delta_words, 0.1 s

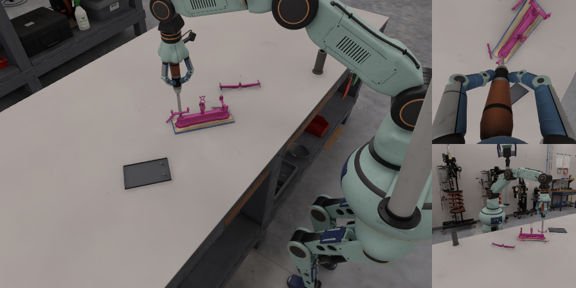R -131 626 882, 1 100 3, 39 2 -92, 22, tips 0 -25 144, 14 7 142, -14 7 142. Base. Camera 836, 0 73 69, 100 1 0

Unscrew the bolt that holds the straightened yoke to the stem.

R up 1 close 15t500529484i481483484m520483484
